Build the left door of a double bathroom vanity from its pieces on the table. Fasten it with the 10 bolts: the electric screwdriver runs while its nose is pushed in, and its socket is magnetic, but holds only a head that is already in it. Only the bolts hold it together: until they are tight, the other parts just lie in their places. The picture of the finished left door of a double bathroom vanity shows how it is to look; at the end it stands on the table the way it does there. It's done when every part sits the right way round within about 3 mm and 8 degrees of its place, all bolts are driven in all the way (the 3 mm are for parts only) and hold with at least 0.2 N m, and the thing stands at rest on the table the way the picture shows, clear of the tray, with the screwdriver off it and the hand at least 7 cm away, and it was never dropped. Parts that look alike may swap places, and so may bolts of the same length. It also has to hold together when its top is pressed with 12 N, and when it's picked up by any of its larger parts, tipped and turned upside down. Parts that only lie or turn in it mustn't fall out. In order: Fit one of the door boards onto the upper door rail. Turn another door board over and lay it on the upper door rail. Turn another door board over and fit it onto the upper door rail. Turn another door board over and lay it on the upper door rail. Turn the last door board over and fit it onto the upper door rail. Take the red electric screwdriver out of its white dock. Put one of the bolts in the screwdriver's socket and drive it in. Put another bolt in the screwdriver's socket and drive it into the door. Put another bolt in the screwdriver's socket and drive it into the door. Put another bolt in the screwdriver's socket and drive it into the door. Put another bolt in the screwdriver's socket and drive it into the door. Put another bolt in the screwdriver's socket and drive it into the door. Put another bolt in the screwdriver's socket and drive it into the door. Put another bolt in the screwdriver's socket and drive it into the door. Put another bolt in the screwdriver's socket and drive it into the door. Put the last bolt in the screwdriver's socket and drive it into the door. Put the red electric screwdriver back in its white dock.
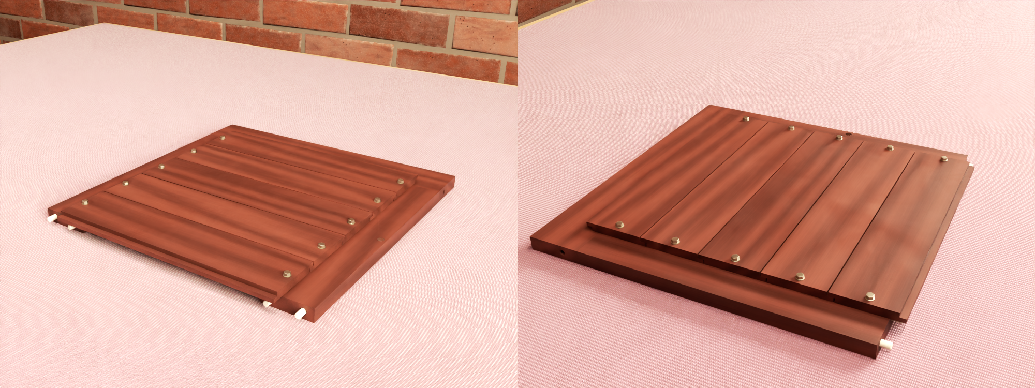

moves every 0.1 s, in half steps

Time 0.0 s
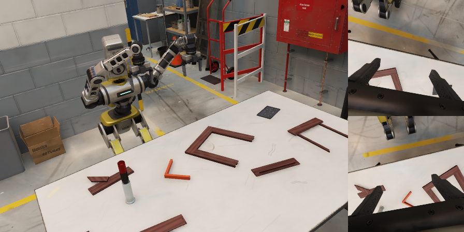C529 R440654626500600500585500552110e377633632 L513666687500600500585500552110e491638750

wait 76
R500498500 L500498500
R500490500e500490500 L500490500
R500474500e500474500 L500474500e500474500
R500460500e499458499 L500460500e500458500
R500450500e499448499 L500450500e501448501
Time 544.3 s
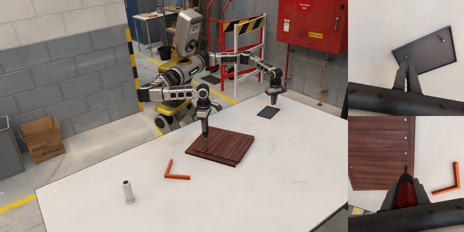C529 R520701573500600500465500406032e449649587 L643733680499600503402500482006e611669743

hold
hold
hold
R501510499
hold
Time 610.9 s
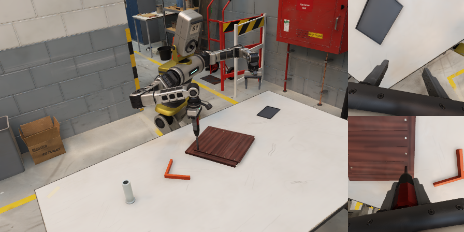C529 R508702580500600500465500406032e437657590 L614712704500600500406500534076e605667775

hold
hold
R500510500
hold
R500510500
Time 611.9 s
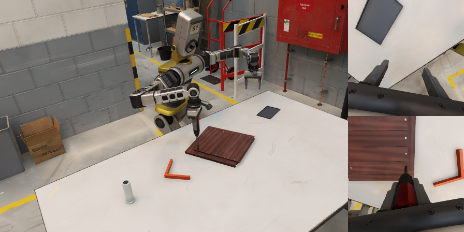C529 R508702580500600500465500406032e437657590 L614712704500600500406500534076e605667775

hold
hold
hold
hold
hold
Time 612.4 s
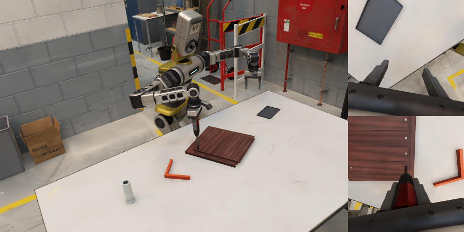C529 R508702580500600500465500406033e437657590 L614712704500600500406500534076e605667775

R500502500
R500496500
R500498500
hold
R500502500
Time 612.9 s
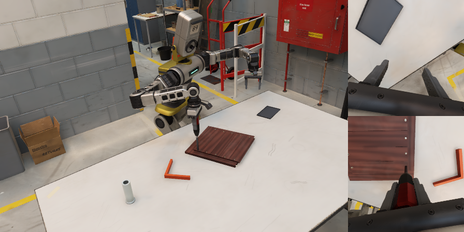C529 R508701580500600500465500406033e437657590 L614712704500600500406500534076e605667775

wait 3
R500502500500496500500
R500502500500492500500
R500498500500492500500
R499494499
R499490499
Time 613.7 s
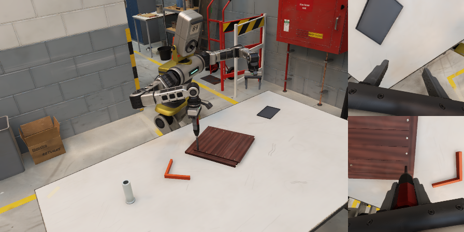C529 R508701580500600500469500405033e437657590 L614712704500600500406500534076e605667775

hold
R500492500
hold
hold
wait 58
R500494500
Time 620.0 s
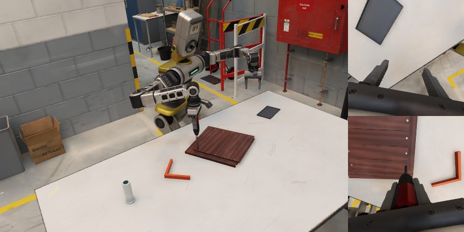C529 R508700580500600500469500405033e437657590 L614712704500600500406500534076e605667775

R501490501
R501478501e501488501
R501464501
R509452505
R523444514
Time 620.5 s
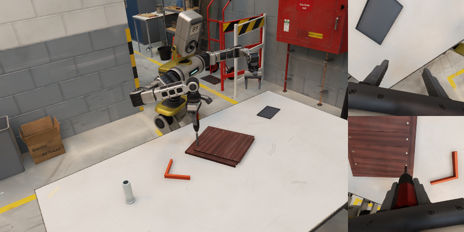C529 R509693581500600500469500405033e439654590 L614712704500600500406500534076e605667774

R536440520
R547440529
R559444534
R567446540e562438501
R567448540
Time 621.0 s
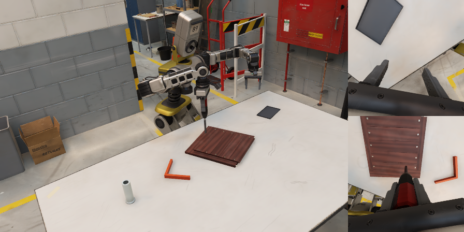C529 R523678588500600500469500405033e453640588 L614712703500600500406500534076e605667774

R557454536
R544466526
R527476515
R514486508
hold
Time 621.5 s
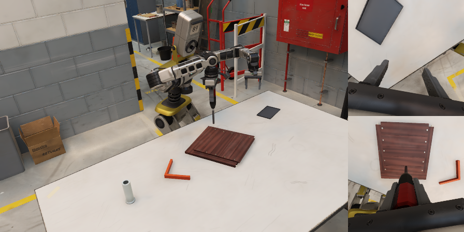C529 R534670595500600500469500405033e463632590 L614712704500600500406500534076e605667774

hold
hold
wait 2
B498500500
B491500500
R500496500 B480500500
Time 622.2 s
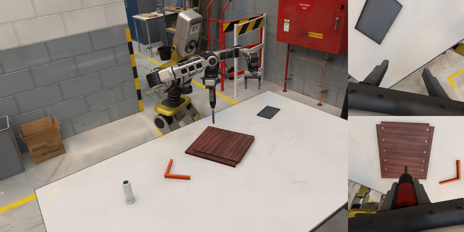C529 R533670595500600500469500405033e462632591 L613712704500600500406500534076e604667775

B468500500
B458500500
B450500500
B443500500
B438500500
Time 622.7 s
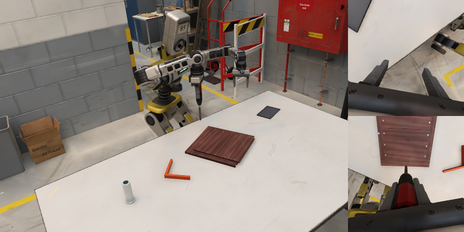C529 R514670609500600500469500405033e443632605 L594712718500600500406500534076e585667789

B436500500
B435500500
B436500500
B440500499
B445500499
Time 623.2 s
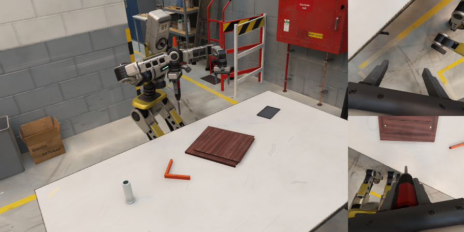C529 R485669630500600500469500405033e415632626 L565711739500600500406500534076e556667810

B452500500
B461500500
B470500500
B481500500
B492500500
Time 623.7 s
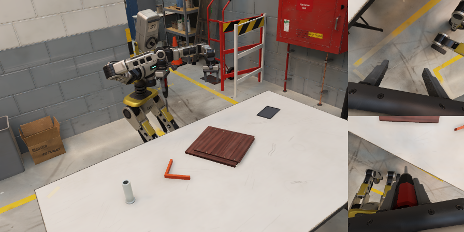C529 R469669642500600500469500405033e399632638 L549711751500600500406500534076e540667822

R501500499 L503502497500500500500 B499500496
R493500496500502500500 L501502490500502500500 B501500488
R480498495500504500500 L497500480500504500500 B500500478
R470496491501506499500 L497498472500506500500 B500500469
R467498491500508500500 L498498468500508500500 B500500461
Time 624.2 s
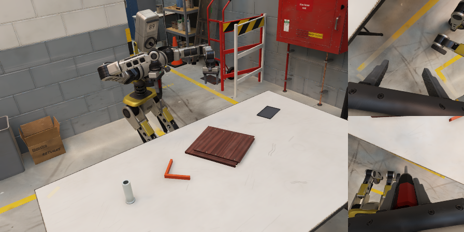C529 R458669639501600500461500408033e388633640 L548712740500600500409500542076e545667811

R469498492500508500500 L495500468500508500500e508494469 B499500453
R470498494500508500500 L494500469500508500500 B499500445
R470498496500508500500 L491500472499508499500 B500500439
R472500498501506501500 L491502475499506499500 B500500433
R476496499500506500500 L492500479500504500500 B500500428
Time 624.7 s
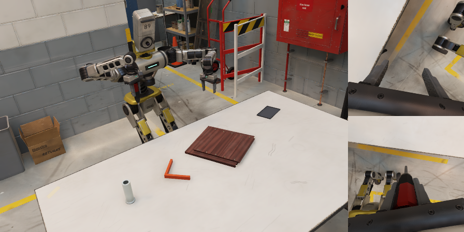C529 R424670635500600500436501423033e357636653 L539712707500600500425501566076e555667777

R479496502500504500500 L491498480500504500500 B500500425
R483498503500504500500 L493498485500504500500 B500500422
R489498503 L494500489500504500500 B500500420
R490498504500502500500 L494500494 B500500420
R494498503 L497500497499502499500 B500500420
